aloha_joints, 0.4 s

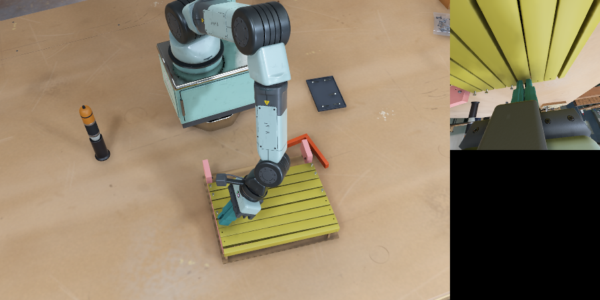R joints -14 57 -12 103 -41 37 -40, 458 -112 81, -7 -56 -83, 99 -12 0, 6. Camera 1105 -281 1219, -60 17 -78, 33 94 -5
[-0.245, 0.987, -0.205, 1.799, -0.713, 0.647, -0.699, 0.06]

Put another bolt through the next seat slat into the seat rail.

[-0.245, 0.987, -0.205, 1.799, -0.712, 0.648, -0.700, 0.22]
